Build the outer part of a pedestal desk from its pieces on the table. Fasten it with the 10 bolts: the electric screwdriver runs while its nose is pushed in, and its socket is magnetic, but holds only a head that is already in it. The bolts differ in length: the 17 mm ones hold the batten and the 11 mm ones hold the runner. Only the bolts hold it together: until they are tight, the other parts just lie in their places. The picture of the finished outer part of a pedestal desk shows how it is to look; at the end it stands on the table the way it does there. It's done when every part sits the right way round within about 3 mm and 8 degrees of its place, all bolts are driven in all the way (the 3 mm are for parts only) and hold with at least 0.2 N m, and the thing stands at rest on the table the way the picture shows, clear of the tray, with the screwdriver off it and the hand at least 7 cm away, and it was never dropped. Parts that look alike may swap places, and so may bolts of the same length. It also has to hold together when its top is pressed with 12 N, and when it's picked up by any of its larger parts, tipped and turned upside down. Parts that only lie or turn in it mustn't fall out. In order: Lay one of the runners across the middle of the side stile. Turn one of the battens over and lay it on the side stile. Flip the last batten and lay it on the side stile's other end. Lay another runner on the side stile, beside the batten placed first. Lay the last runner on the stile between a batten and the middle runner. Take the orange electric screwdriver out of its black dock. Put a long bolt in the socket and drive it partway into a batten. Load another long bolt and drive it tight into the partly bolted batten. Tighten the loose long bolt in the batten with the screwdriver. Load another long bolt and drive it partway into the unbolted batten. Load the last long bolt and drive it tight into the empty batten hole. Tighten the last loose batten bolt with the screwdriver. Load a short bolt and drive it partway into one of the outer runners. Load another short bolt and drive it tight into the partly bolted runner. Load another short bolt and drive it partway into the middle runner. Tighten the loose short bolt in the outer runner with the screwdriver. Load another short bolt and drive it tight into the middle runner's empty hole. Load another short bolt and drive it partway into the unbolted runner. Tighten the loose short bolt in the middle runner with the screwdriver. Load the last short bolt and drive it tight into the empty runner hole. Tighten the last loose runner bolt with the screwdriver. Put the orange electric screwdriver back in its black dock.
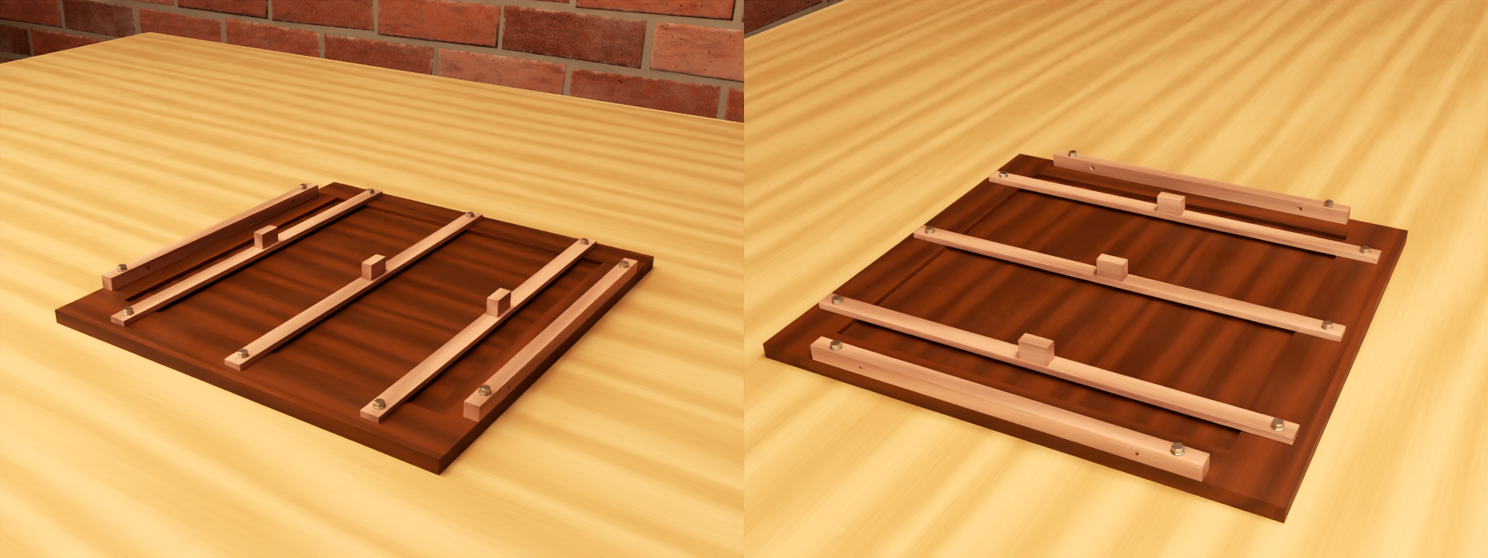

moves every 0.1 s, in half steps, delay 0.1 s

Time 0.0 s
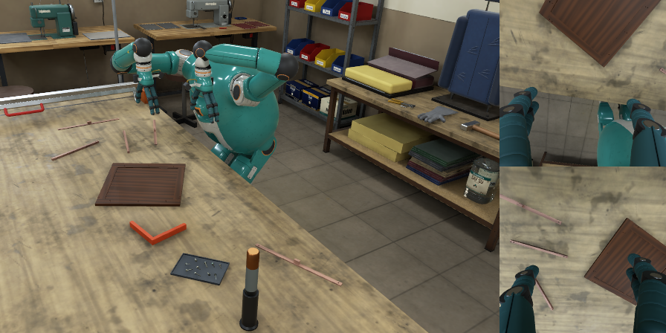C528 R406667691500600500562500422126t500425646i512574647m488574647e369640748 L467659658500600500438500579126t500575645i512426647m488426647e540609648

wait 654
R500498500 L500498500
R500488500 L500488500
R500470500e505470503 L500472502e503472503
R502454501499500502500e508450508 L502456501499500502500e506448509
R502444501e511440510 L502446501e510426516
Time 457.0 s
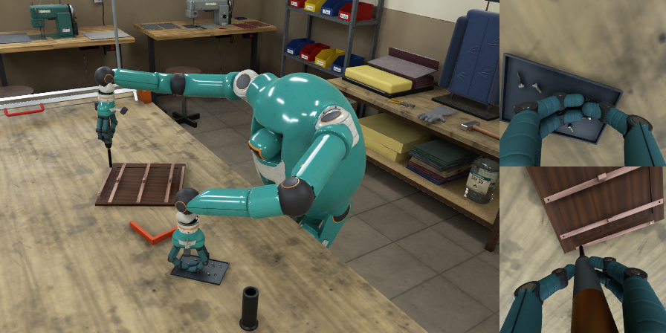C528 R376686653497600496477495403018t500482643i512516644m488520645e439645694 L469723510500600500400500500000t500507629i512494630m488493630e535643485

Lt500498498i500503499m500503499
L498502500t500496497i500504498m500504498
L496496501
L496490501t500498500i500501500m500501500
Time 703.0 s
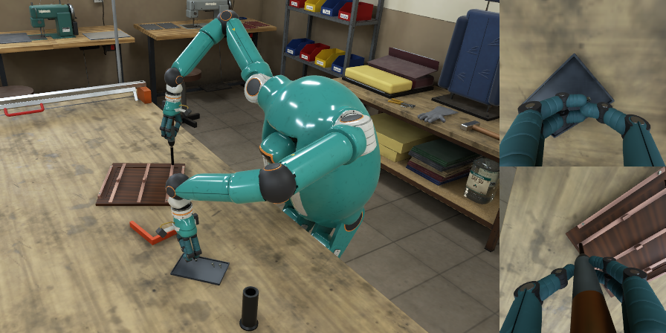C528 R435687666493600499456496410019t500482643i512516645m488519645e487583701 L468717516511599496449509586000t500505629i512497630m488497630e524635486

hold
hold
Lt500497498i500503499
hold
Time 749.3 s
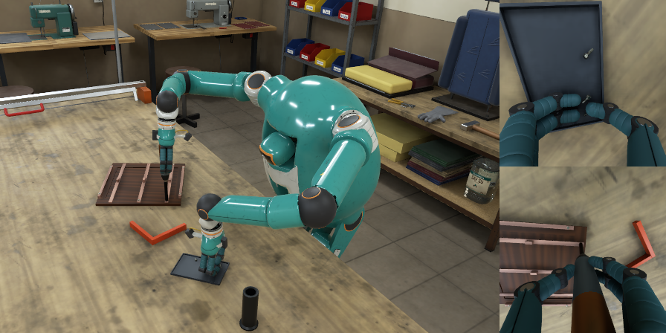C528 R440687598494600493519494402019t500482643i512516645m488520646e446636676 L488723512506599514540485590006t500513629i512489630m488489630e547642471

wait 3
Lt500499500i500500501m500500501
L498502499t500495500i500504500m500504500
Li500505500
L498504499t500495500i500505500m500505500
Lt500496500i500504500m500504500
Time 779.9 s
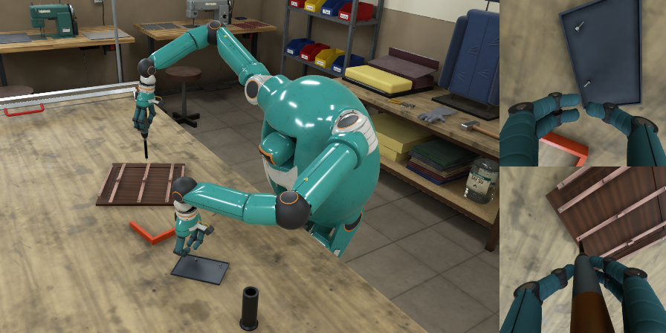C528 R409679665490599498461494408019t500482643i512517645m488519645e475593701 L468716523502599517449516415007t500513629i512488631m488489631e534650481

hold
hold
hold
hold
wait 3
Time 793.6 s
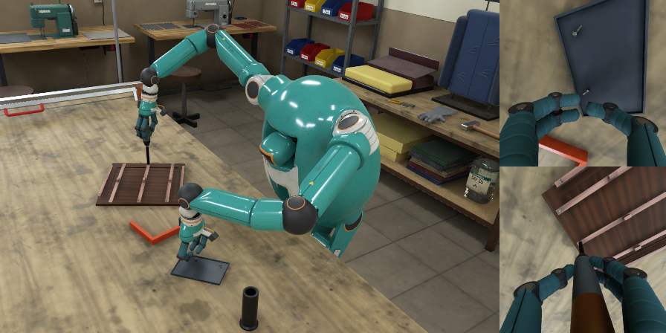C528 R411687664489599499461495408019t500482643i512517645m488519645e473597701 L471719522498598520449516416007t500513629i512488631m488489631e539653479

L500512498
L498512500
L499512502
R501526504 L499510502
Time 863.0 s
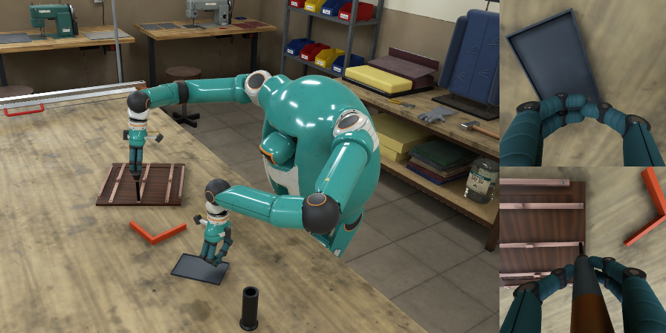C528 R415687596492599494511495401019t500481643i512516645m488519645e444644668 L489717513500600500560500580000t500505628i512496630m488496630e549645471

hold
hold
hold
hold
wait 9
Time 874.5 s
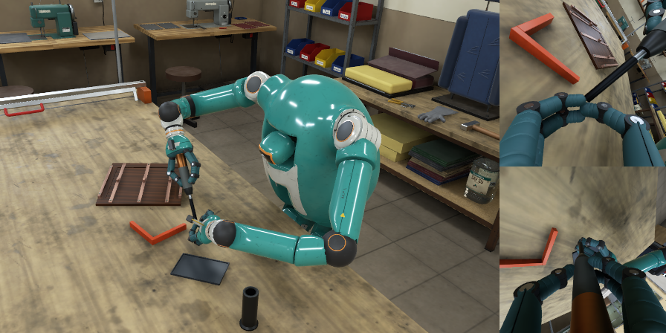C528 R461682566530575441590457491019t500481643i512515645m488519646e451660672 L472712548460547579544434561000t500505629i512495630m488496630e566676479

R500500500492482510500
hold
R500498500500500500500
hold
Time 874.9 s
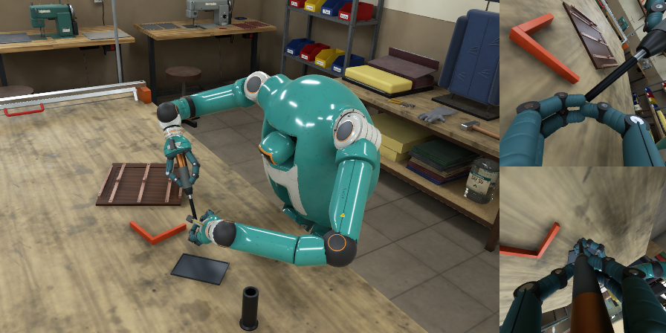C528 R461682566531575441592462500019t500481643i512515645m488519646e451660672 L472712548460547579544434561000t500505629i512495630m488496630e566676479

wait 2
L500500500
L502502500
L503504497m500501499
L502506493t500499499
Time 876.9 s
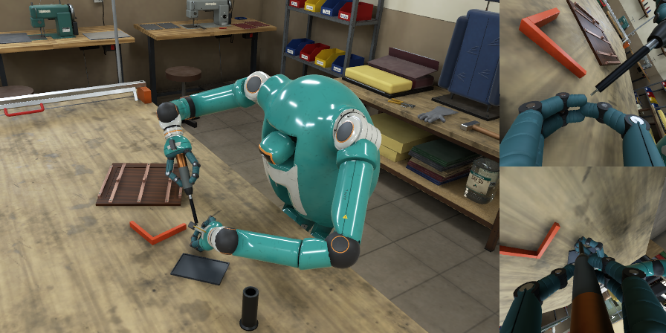C528 R461682566531575441592462499019t500481643i512515645m488519646e451660672 L473716545460547579544434561000t500505629i512497630m488496630e568678480

hold
hold
hold
hold
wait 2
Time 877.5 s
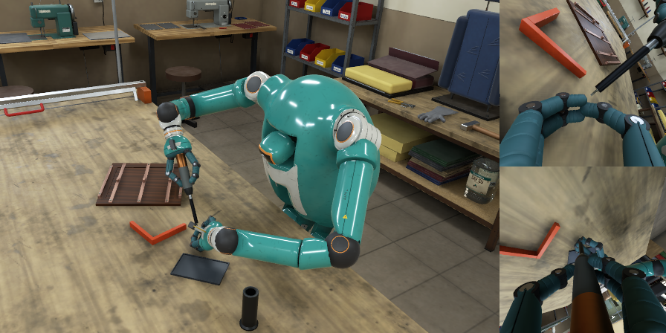C528 R461682566531575441592462499019t500481643i512515645m488519646e451660672 L473716545460547579544434561000t500505629i512497630m488496630e568678480

hold
hold
hold
hold
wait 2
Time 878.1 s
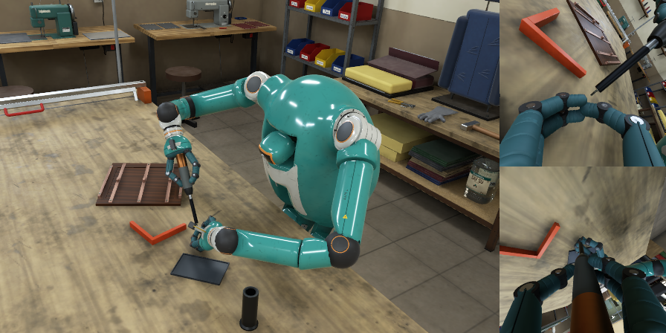C528 R461682566531575441592462499019t500481643i512515645m488519646e451660672 L473716545460547579544434561000t500505629i512497630m488496630e568678480

hold
hold
hold
hold
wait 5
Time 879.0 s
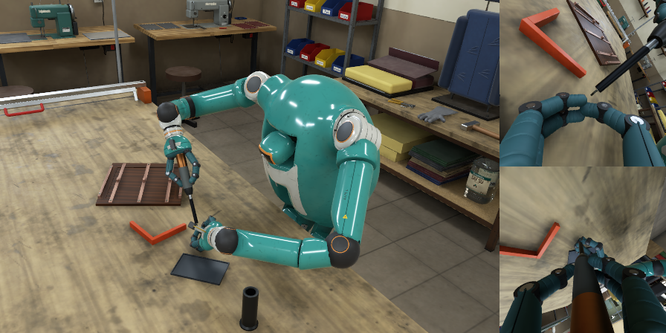C528 R461682566531575441592462499019t500481643i512515645m488519646e451660672 L473716545460547579544434561000t500505629i512497630m488496630e568678480

hold
hold
hold
hold
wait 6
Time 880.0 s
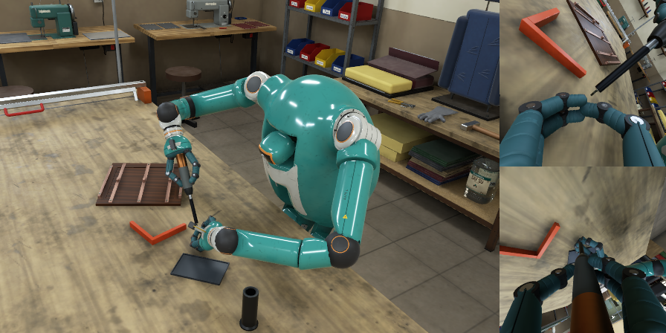C528 R461682566531575441592462499019t500481643i512515645m488519646e451660672 L473716545460547579544434561000t500505629i512497630m488496630e568678480

hold
hold
hold
hold
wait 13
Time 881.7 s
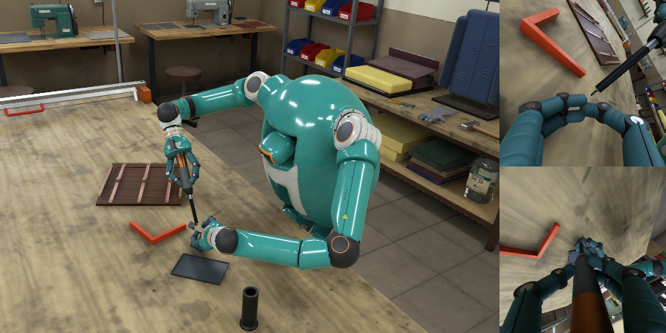C528 R461682566531575441592462499019t500481643i512515645m488519646e451660672 L473716545460547579544434561000t500505629i512497630m488496630e568678480

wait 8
R497498503 L503498497500498498500
R491494513500504502500 L508492484495490495500
R482490527504510501500 L518486465487480489500
R470486547507522502500 L533478442479468481500
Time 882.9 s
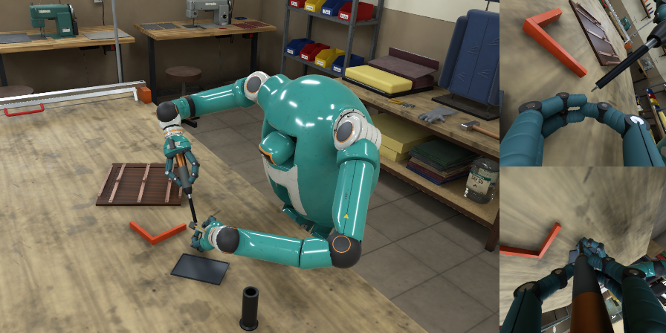C528 R460682567530575441592462498019t500481643i512515645m488519646e451659673 L474715544458549577541434564000t500505629i512497630m488496630e570676478

R458486562511532503500 L544472427475460473500
R450490572513538503500 L549466422474456471500
R443494576513540503500 L550464421473452468500
R443496578515542500500 L551462415475450465500
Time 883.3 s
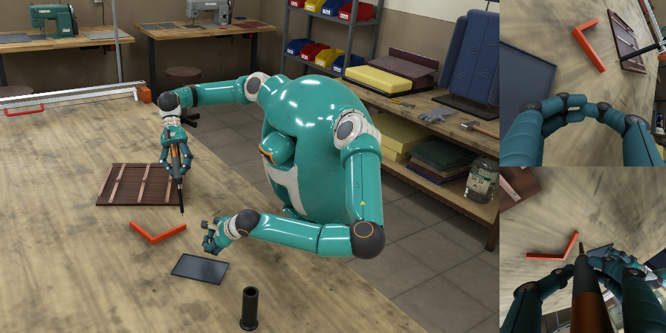C528 R449679582513581442589465471019t500481643i512515645m488519646e456648689 L484709526450572549504445584000t500505629i512497630m488496630e581653465

R443496578516544500500 L549462409478448462500
R441492579516544500500 L549468407482448459500
R437490580516544498500 L545470408484450459500
R435492580516544496500 L548468412487450456500
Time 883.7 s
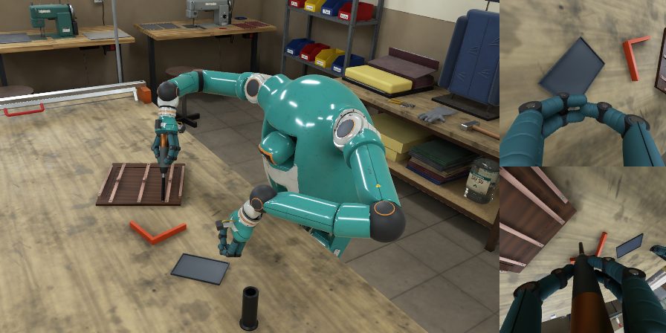C528 R436678600495587451574471440019t500481643i512515645m488520646e462635700 L495702506461590518458464583000t500505629i512497630m488496630e585640462

R434496581516544496500 L551466415489450455500
R434496581516544496500 L548468418493452456500
R435494580515544494500 L543474425496456460500
R437494580515544492500 L531482443499466469500
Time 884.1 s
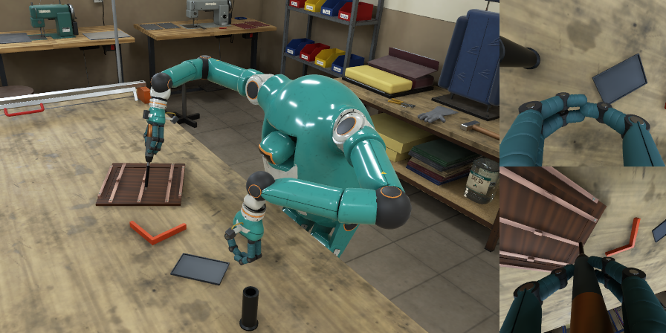C528 R423678615485592463552476418019t500481643i512515645m488520646e465627704 L505696489484599503426486566000t500505629i512497630m488496630e585633461

R437494580513544493500 L519490462499478480500
R437494580512544491500 L510496483500490490500
R435494580512544491500
R435494578512544491500 L500500500500500498500
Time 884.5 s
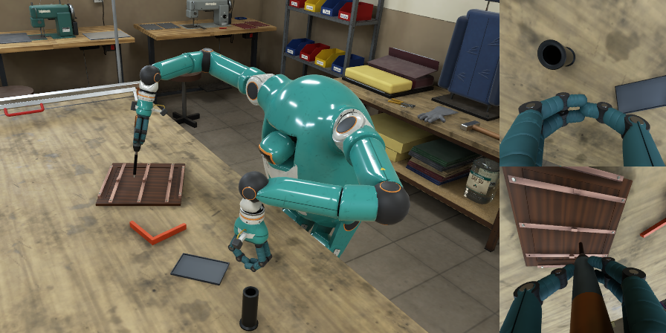C528 R407677636481596480516483403019t500481643i512515645m488520646e466621704 L511693480499600500414499551000t500505629i512497630m488496630e584631461

R435496578512544489500
R433496579509544487500
R433498577507542488500
R446504565508536490500
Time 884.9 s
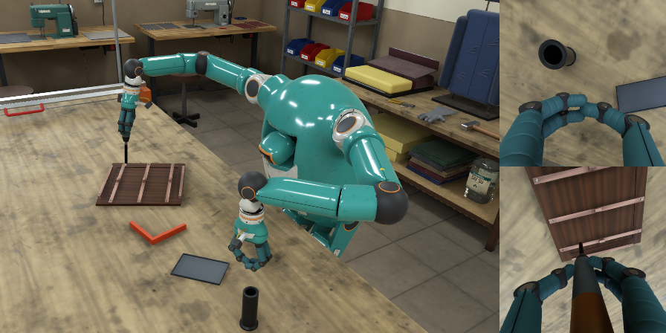C528 R394676651485598491486489402019t500481643i512515645m488520646e463625701 L511693480500600500414500551000t500505629i512497630m488496630e583631461

R463510550506526492500
R479510530503516495500
R491508515502508500500
hold
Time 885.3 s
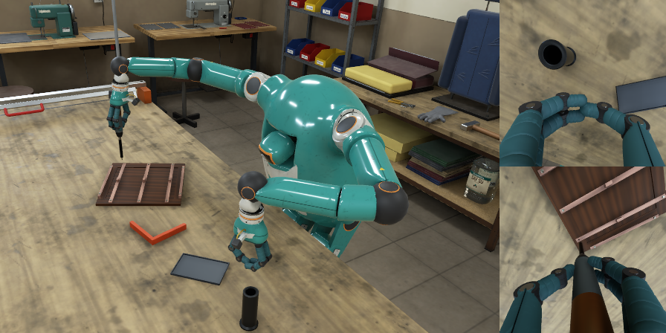C528 R385678663491600497464494407019t500481643i512515645m488520646e458629695 L511693480500600500414500551000t500505629i512497630m488496630e583631461

hold
hold
hold
hold
Rm500476490
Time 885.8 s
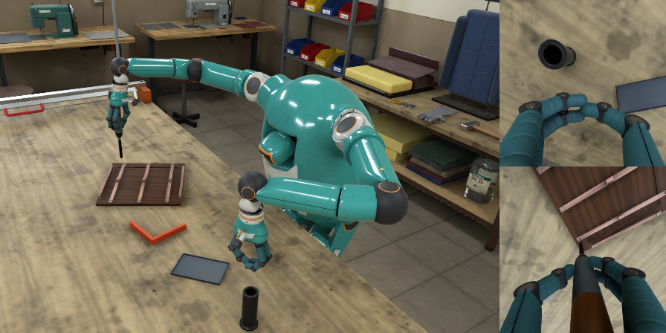C528 R385679663490599498464495407019t500481643i512515645m488520646e458629696 L511693480500600500414500551000t500505629i512497630m488496630e583631461

hold
hold
hold
hold
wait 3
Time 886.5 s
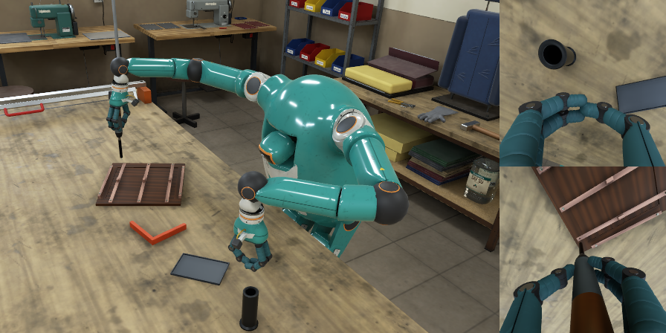C528 R385679663490599498464495407019t500481643i512515645m488520646e458629696 L511693480500600500414500551000t500505629i512497630m488496630e583631461

hold
hold
Ri500480491
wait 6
R506504499
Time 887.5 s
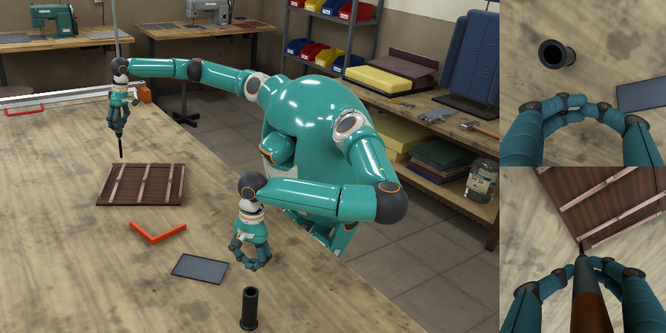C528 R385679663490599498464495407019t500481643i512515645m488520646e458629696 L511693480500600500414500551000t500505629i512497630m488496630e583631461

R513514495
R515518494
R507512496
R502506500
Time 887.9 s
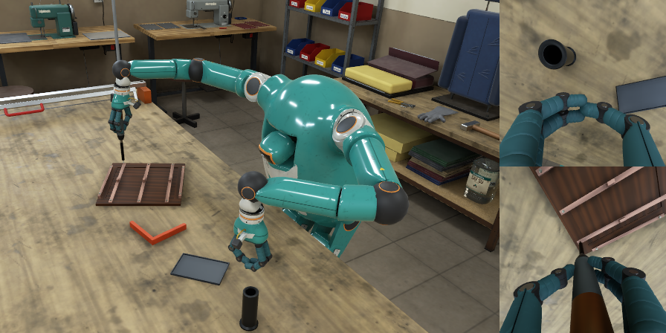C528 R387682663490599498464495407019t500481643i512515645m488520646e459630697 L511693480500600500414500551000t500505629i512497630m488496630e583631461

hold
hold
hold
hold
hold
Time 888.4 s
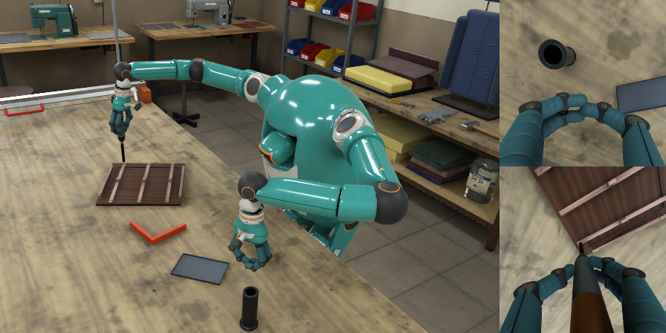C528 R387683662490599498464495407019t500481643i512515645m488520646e459630697 L511693480500600500414500551000t500505629i512497630m488496630e583631461

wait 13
R500500502
hold
R500502502
R500502500
R500504500
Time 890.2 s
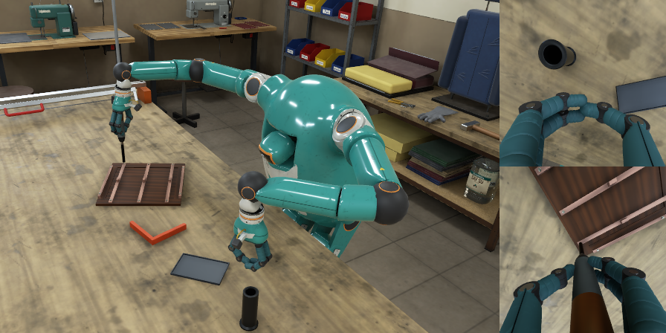C528 R387683663490599498464495407019t500481643i512515645m488520646e459630697 L511693480500600500414500551000t500505629i512497630m488496630e583631461

hold
hold
R502498500
hold
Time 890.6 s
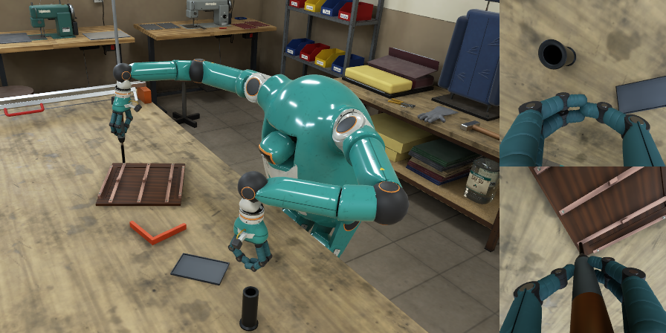C528 R387684663490599498464495407019t500481643i512515645m488520646e460630697 L511693480500600500414500551000t500505629i512497630m488496630e583631461

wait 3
R500500500
R500502502
R500504502
R502504500
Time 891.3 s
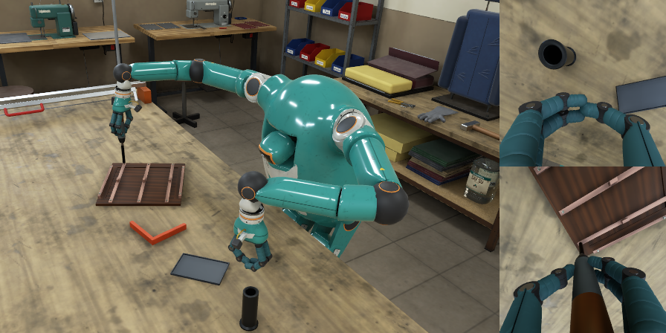C528 R387685663490599498464495407019t500481643i512515645m488520646e460630698 L511693480500600500414500551000t500505629i512497630m488496630e583631461

hold
hold
hold
hold
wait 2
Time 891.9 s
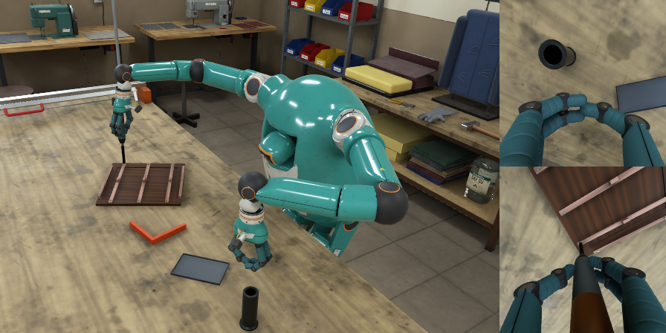C528 R387685663490599498464495407019t500481643i512515645m488520646e460630698 L511693480500600500414500551000t500505629i512497630m488496630e583631461

R498500500
R494500500
R495500497
R501500496
R504500499
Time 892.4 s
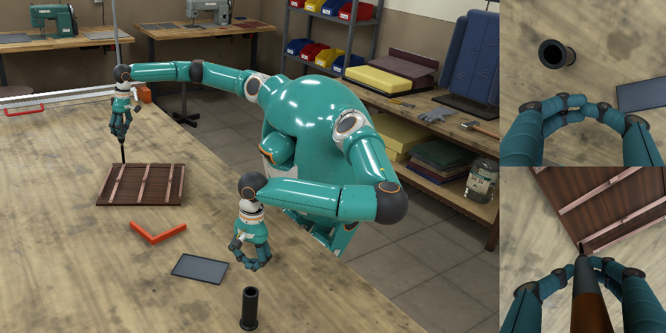C528 R387685663490600498464495407019t500481643i512515645m488520646e459631697 L511693480500600500414500551000t500505629i512497630m488496630e583631461

R505498503
R501498504
R497498505
R496498501
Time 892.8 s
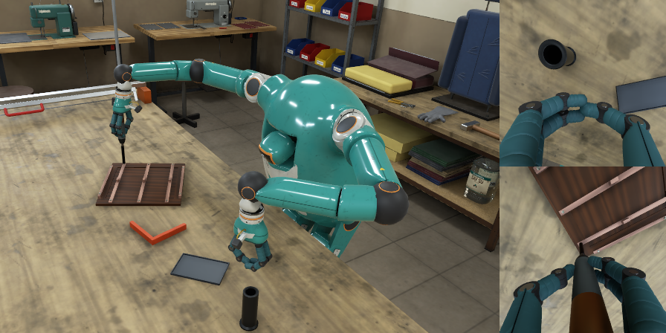C528 R387685663490599498464495407019t500481643i512515645m488520646e460631698 L511693480500600500414500551000t500505629i512497630m488496630e583631461

R498500499
R499500496
R501500498
hold
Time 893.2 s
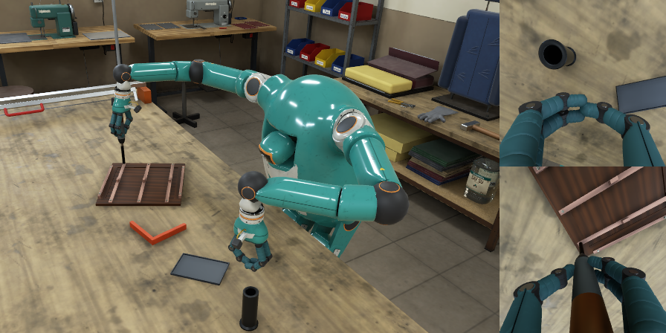C528 R387685663490600498464495407019t500481643i512515645m488520646e459631697 L511693480500600500414500551000t500505629i512497630m488496630e583631461

hold
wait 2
R500502502
hold
Re500520498
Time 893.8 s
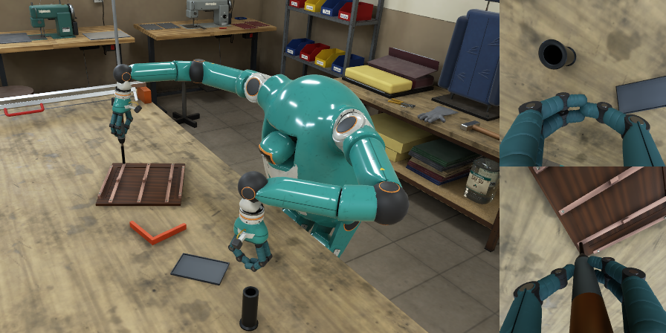C528 R387685663490599498464495407019t500481643i512515645m488520646e459631697 L511693480500600500414500551000t500505629i512497630m488496630e583631461

hold
R500500500
Rm500476489
R500504500
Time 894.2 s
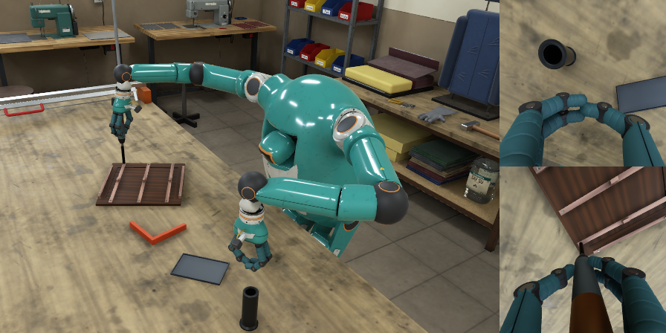C528 R387685663490599498464495407019t500481643i512515645m488520646e459633697 L511693480500600500414500551000t500505629i512497630m488496630e583631461

R500508500
R500514500
R500518500
R500520500
